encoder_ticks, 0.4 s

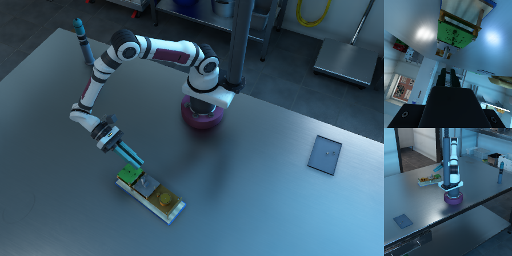R joints 38 52 93 20 102 -15, 378 -56 132, 13 89 -43, -98 4 -21, 10. Camera 804 348 1128, -52 -25 -82, -44 90 0
2484,2643,3104,2279,3205,1874,10

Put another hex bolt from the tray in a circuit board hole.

2306,2624,3092,2294,3109,1777,20
